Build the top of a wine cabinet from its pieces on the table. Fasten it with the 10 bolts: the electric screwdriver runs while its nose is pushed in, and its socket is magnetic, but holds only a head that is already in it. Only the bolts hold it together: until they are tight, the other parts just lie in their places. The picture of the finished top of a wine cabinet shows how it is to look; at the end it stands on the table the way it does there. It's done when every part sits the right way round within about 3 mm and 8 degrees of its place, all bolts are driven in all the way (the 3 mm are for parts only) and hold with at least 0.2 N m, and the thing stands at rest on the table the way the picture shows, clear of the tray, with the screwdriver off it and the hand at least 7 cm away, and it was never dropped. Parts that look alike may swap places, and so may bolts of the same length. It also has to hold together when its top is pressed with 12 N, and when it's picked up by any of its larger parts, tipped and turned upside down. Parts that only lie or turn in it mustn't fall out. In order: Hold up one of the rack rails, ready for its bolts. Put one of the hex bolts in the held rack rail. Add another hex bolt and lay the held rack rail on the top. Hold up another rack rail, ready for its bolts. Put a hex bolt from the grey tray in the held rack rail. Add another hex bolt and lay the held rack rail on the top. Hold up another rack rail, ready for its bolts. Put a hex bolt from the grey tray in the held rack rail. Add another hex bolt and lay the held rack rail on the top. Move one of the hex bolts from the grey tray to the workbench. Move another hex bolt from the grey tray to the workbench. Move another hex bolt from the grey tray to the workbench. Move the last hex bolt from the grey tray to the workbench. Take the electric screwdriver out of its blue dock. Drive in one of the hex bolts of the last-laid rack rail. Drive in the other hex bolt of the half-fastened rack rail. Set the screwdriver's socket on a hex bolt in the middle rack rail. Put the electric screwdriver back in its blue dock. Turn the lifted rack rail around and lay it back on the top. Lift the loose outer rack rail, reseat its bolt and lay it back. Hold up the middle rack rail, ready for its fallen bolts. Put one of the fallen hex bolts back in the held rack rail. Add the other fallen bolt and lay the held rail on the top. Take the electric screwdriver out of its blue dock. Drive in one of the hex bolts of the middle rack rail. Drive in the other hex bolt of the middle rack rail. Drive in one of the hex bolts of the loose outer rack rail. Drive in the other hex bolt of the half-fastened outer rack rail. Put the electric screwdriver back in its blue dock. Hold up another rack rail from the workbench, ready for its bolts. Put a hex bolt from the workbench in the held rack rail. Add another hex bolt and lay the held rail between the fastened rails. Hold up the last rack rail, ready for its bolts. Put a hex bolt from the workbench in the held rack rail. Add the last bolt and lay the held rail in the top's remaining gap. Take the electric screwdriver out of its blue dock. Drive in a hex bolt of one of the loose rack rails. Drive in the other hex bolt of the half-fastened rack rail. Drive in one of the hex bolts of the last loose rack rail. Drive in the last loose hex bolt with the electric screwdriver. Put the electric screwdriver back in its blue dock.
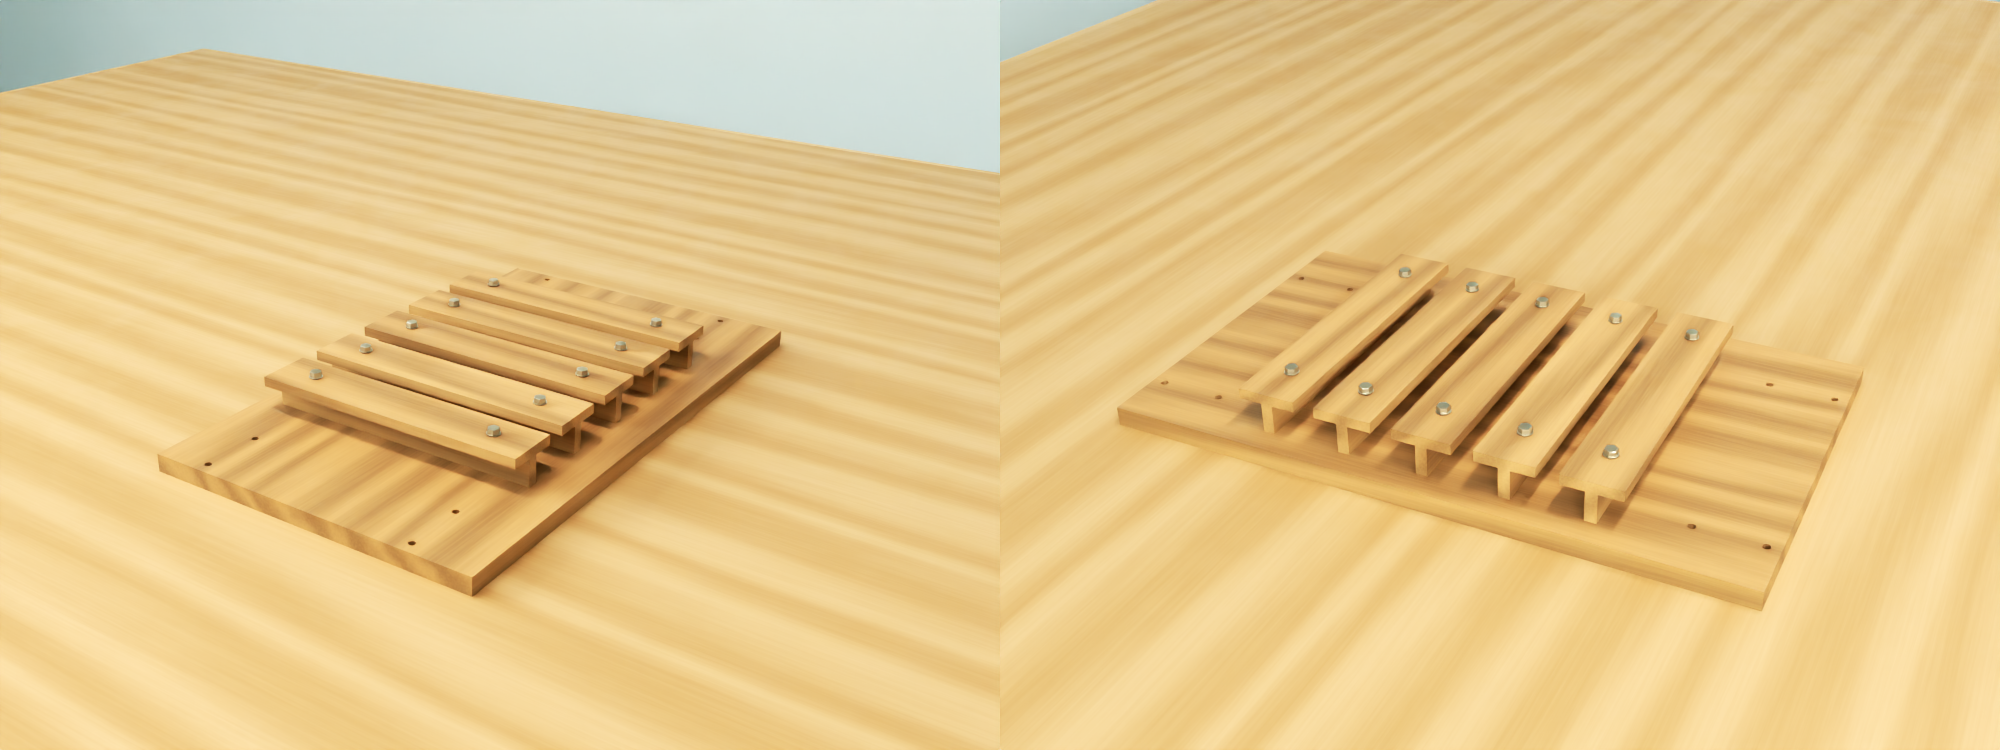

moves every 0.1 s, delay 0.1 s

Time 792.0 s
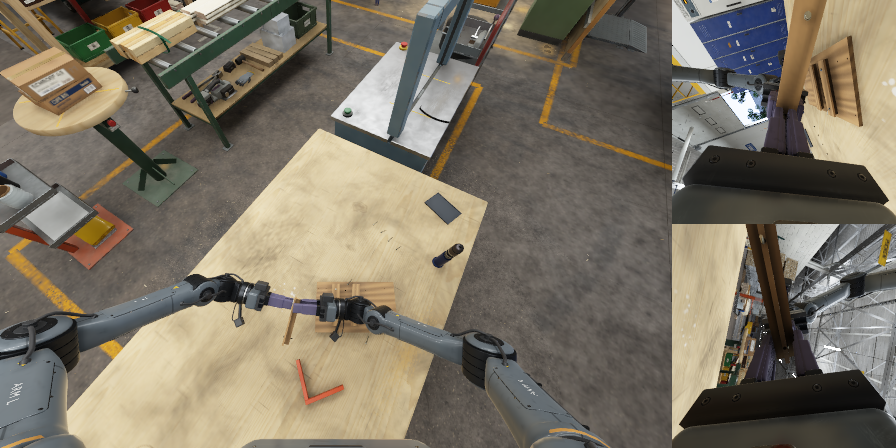C564 R462689272401486506509412453028e581640238 L463687273596521482489588547006e372604243 E500564

hold
L499499501
L500499501
L500499501
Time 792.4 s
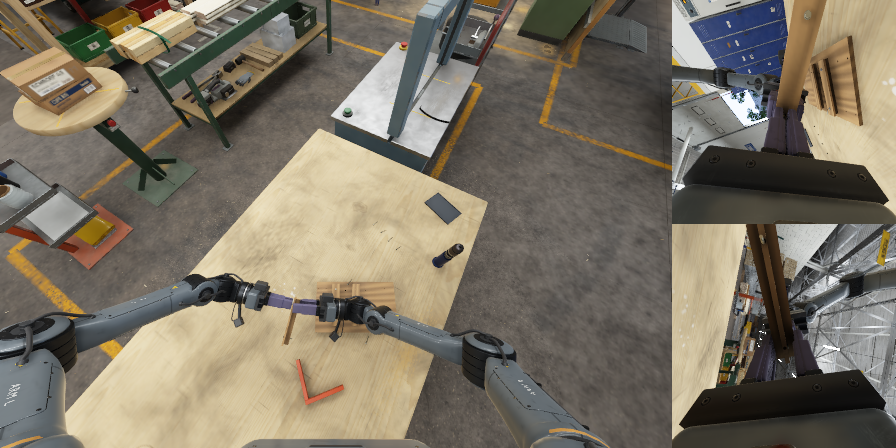C564 R462688272401486505510413453028e581640238 L463686273596522482489588547006e371604243 E500564

hold
hold
hold
hold
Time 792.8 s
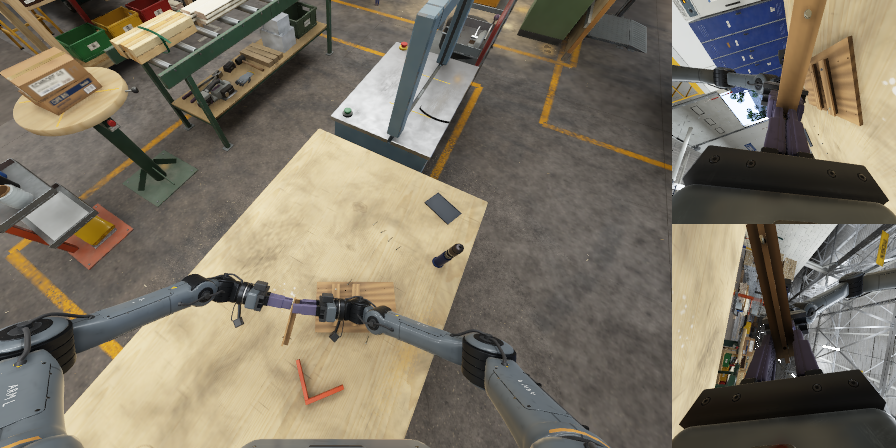C564 R462688272401485505511413453028e581640238 L463686273596522482489587547006e371604243 E500564

hold
hold
hold
hold
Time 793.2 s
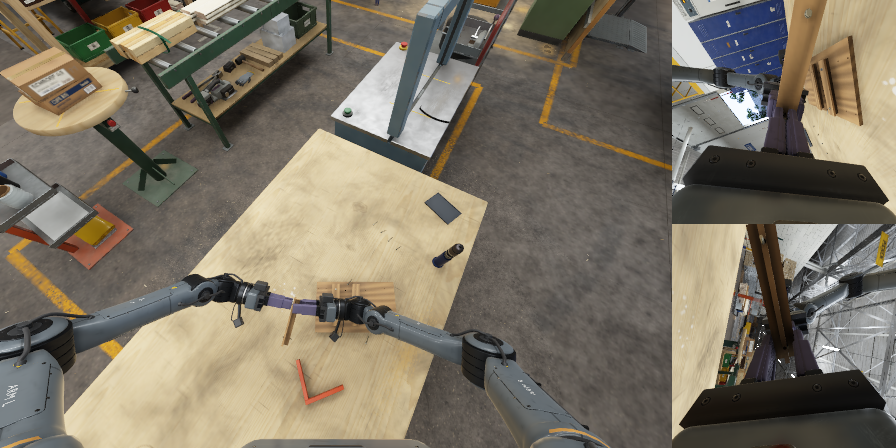C564 R462688272401485505510413453028e581640238 L463686273596522483489587547006e371604243 E500564

hold
hold
hold
hold
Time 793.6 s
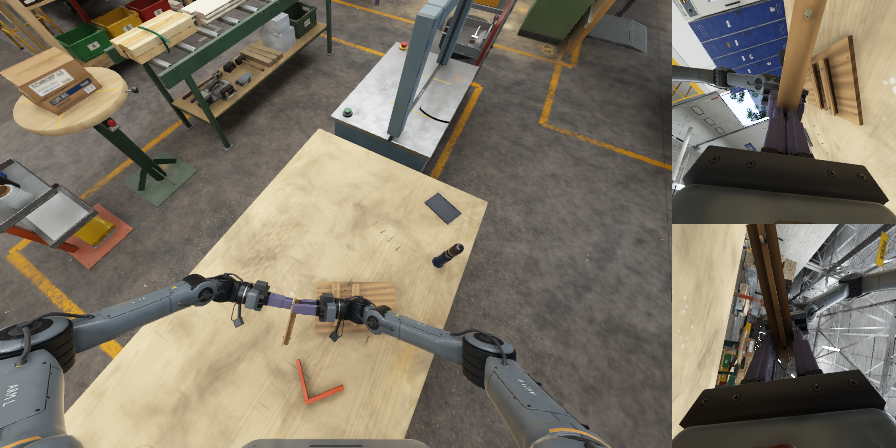C564 R462688272401485505511413452028e581640238 L463686273596522483489587547006e371604243 E500564

L500500501500500500514
L500500501500500500508
hold
hold
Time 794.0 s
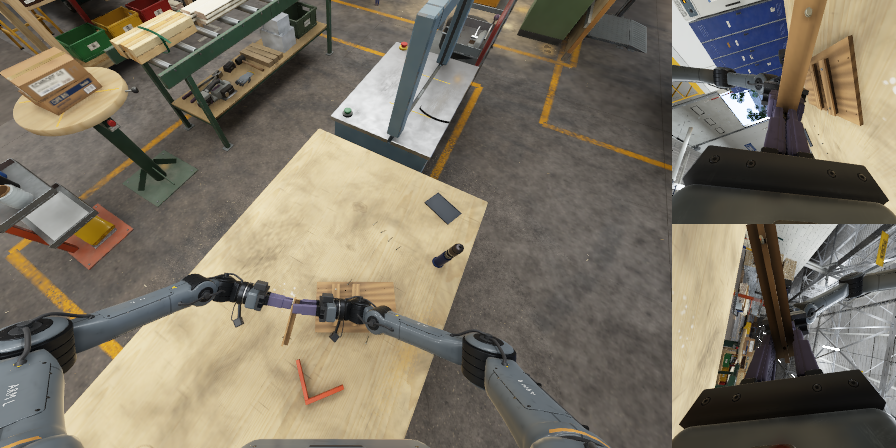C564 R462688272401485505511413452028e581640238 L463686273596522482489587547010e371604243 E500564

hold
hold
hold
hold
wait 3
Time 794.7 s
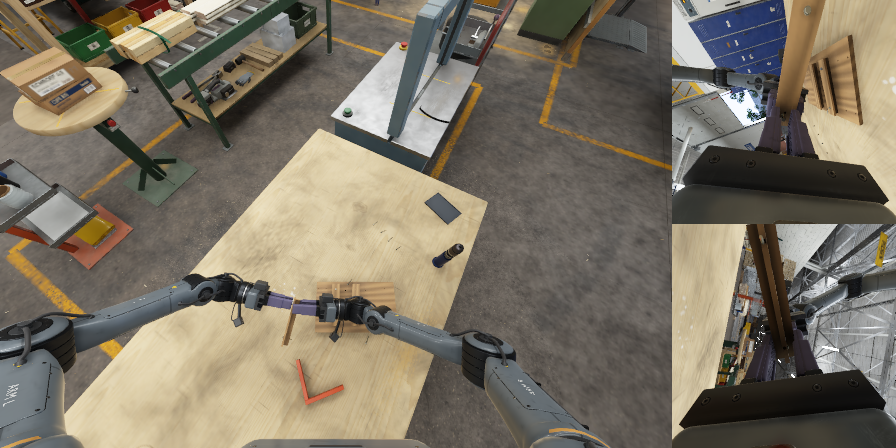C564 R462688272401485505511413453028e581640238 L463686273596522483489587547014e371604243 E500564

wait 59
L498500500
L496499501
L492498502
L490499501500500500530
L490501497
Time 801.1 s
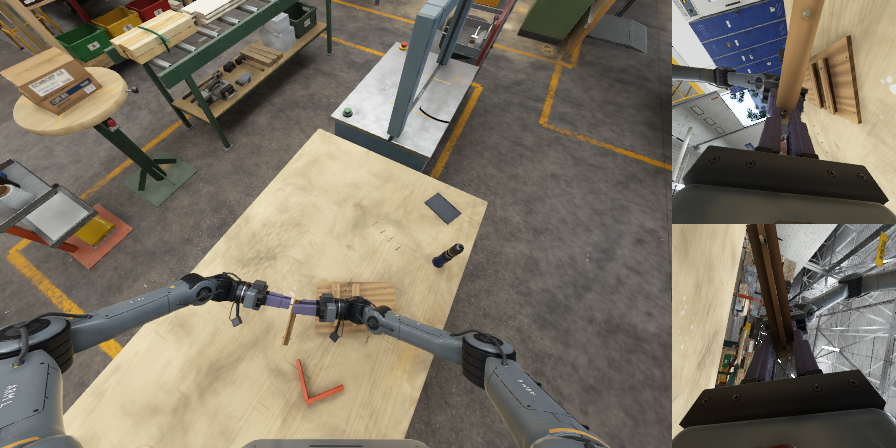C564 R462688272401485505511413452028e581640238 L461686274596522483489587547014e370603242 E500564

L491504492
L492507485500501499500
L492510481499501498500
L493511480499501498500
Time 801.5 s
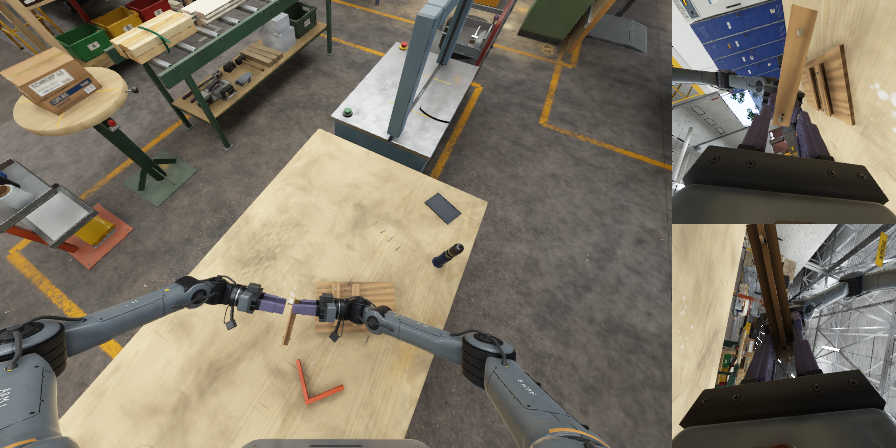C564 R462688272401485505511413452028e581640238 L457688269596521482490588547044e369603240 E500564

L495510480
L499509483500501499500
L502507487
L506504493
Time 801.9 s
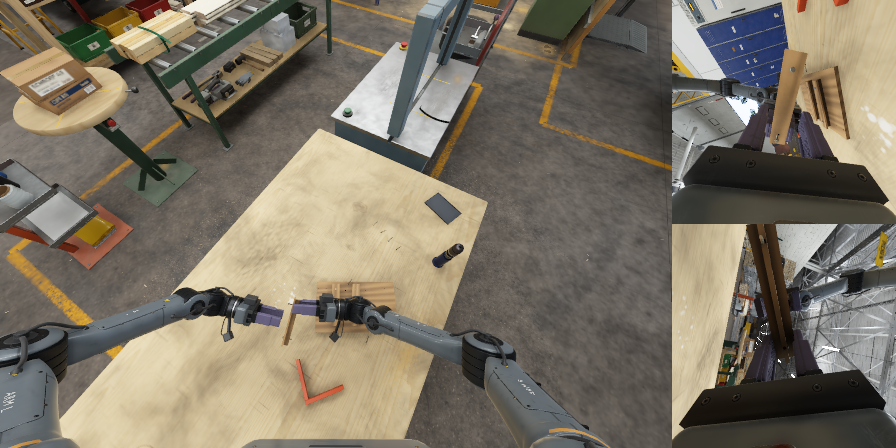C564 R462688272401485505511413453028e581640238 L455692261596519480492588546044e370605238 E500564

L506502497
L504501499
hold
hold
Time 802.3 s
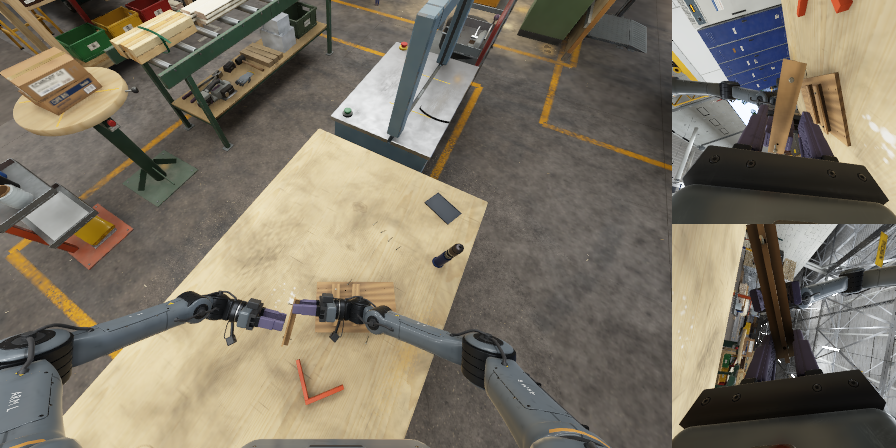C564 R462688272401485505511413453028e581640238 L457693260596519480492588546044e370606238 E500564

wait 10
L501500499
L503501499
L505501499
L506501499
L506501499
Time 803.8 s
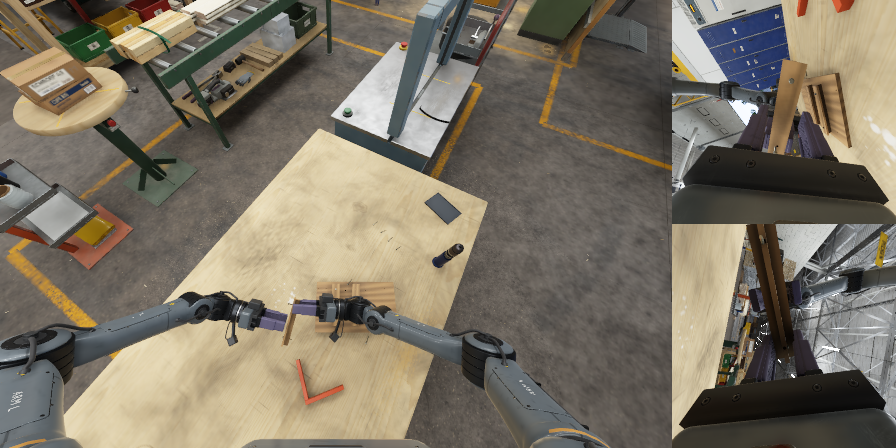C564 R462688272401485505511413452028e581640238 L459693259596519480492588546044e371607238 E500564

L506501499
hold
L501500500
hold
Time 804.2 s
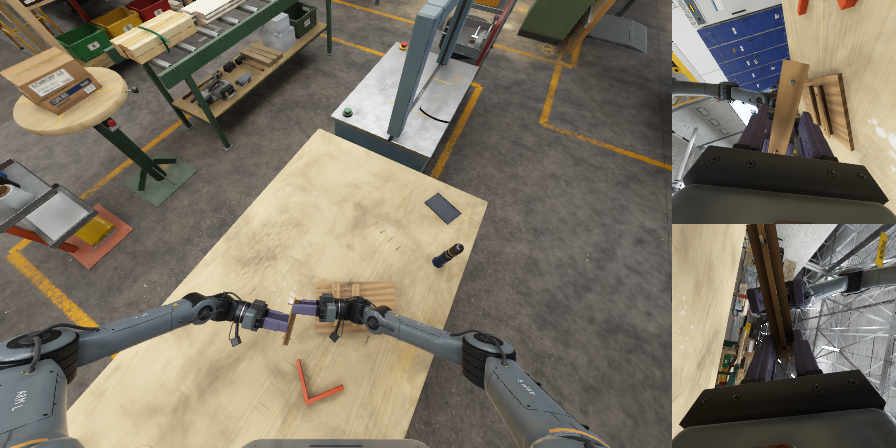C564 R462688272401485505511413453028e581640238 L461694259596519480492588546044e371607238 E500564

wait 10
L500500500500500500460
L500500500500500500460
L500500500500500500460
hold
hold
L500500500500500500471
